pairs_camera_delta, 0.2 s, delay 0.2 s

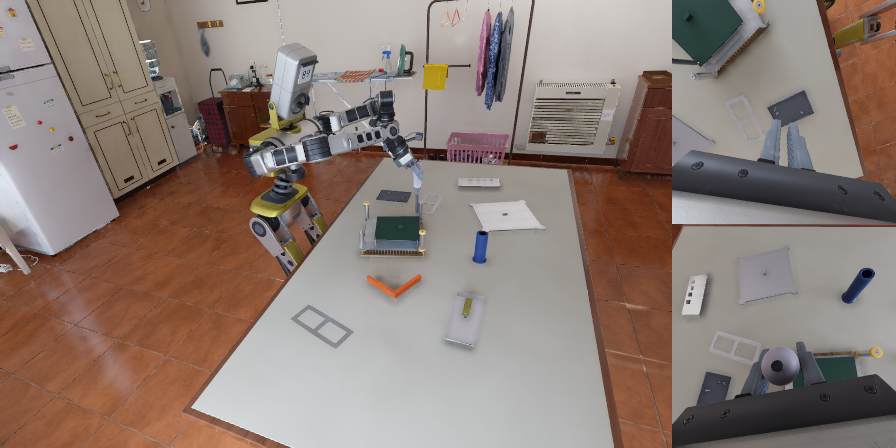R 319 -190 1470, 65 66 39, -1 52 -85, 35. L 219 -324 1654, 9 85 52, -49 -42 76, 11. Base. Camera 873, -9 -85 -52

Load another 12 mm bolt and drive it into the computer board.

R: position x=+0 y=+5 z=+2 rotation rx=+0.0 ry=+0.0 rz=+0.1 grip=-20 | L: position x=+0 y=+0 z=+0 rotation rx=-0.1 ry=+0.0 rz=+0.1 | base forward=+0 left=+0 turn_left=+0.0
